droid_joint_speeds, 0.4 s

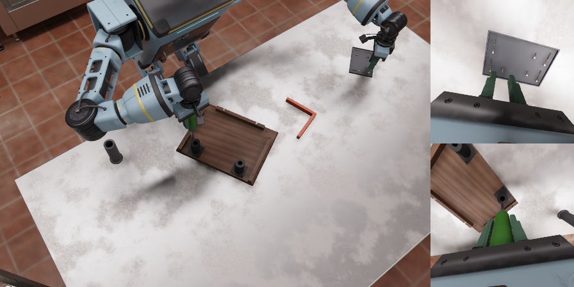R joints 117 48 -72 123 -84 104 -105, 422 -202 939, -2 1 -100, 0 -100 -1, 33. L joints 109 64 -85 55 -91 82 -150, 542 614 797, 1 0 -100, -62 78 -1, 26. Torso joints 349. Base. Camera 986 -524 1961, -39 29 -88, 59 81 1

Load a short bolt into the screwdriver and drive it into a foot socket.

[-0.02, 0.01, -0.01, 0.00, -0.02, -0.02, -0.01, 1.00, 0.00, -0.01, 0.00, -0.01, 0.00, 0.00, 0.00, 0.76, 0.000, 0.000, 0.000, 0.000]
